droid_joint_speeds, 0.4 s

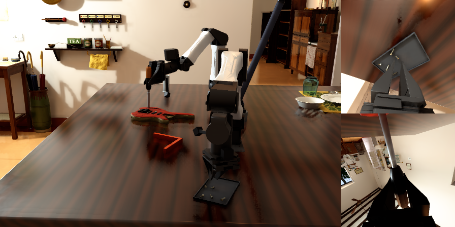R joints 29 0 135 -40 70 -2, 436 -24 931, 65 76 -9, -76 65 -1, 27. L joints -77 37 73 67 91 32, 170 687 803, -1 5 -100, -95 -32 -1, 17. Camera 263 1599 1262, 4 -96 -28, -100 -4 1

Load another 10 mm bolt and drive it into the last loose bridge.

[0.00, 0.00, 0.00, 0.00, 0.00, 0.00, 0.77, 0.14, 0.02, -0.12, 0.07, 0.01, -1.34, 0.77]
